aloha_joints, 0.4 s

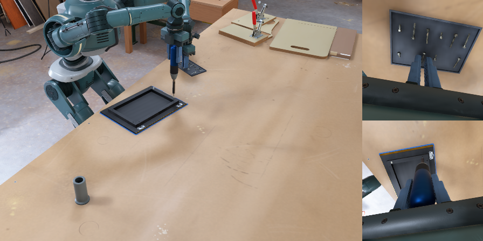R joints 120 16 -106 77 -61 90 -23, 492 -53 224, 0 -2 -100, 99 -17 0, 35. L joints 99 63 -110 122 -93 77 120, 379 260 22, 0 0 -100, 88 -47 0, 9. Torso joints 265. Base. Camera 1247 -1395 991, -39 72 -58, 88 48 2
[1.720, 1.103, -1.918, 2.123, -1.625, 1.352, 2.091, 0.08, 2.088, 0.273, -1.851, 1.352, -1.066, 1.579, -0.393, 0.32, 0.265, 0.000, 0.000, 0.000]

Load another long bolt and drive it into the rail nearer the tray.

[1.701, 1.102, -1.926, 2.116, -1.645, 1.335, 2.091, 0.08, 2.074, 0.272, -1.856, 1.361, -1.076, 1.562, -0.386, 0.00, 0.265, 0.000, 0.000, 0.000]
